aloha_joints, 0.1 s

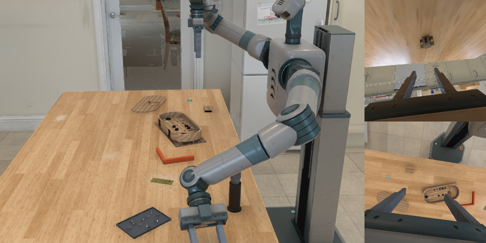R joints 109 56 -67 121 -59 116 -106, 428 -298 1113, 0 0 -100, 0 100 0, 128. L joints 97 76 -128 85 -139 86 -55, 458 865 802, -15 84 -53, -98 -18 0, 60. Torso joints 599. Base. Camera 562 1777 1562, -3 -93 -36, -100 3 -1
[1.695, 1.326, -2.236, 1.479, -2.434, 1.510, -0.962, 0.47, 1.898, 0.976, -1.172, 2.106, -1.026, 2.020, -1.845, 1.00, 0.599, 0.000, 0.000, 0.000]

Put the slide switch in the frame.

[1.707, 1.338, -2.229, 1.488, -2.427, 1.508, -0.974, 0.47, 1.898, 0.976, -1.172, 2.106, -1.026, 2.020, -1.845, 1.00, 0.599, 0.000, 0.000, 0.000]
